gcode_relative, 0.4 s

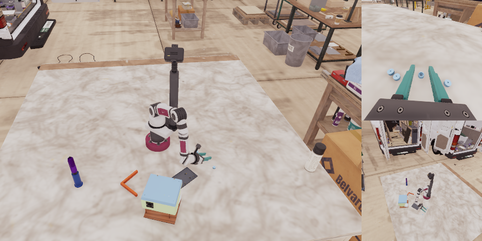R -64 355 41, -85 15 -50, 18 98 -1, 36. Camera 1042 869 1292, -65 -43 -63, -57 82 3

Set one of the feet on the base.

G91 G1 X2.6 Y0.5 Z-14.0 A0.0 B0.0 C0.0 S32.3
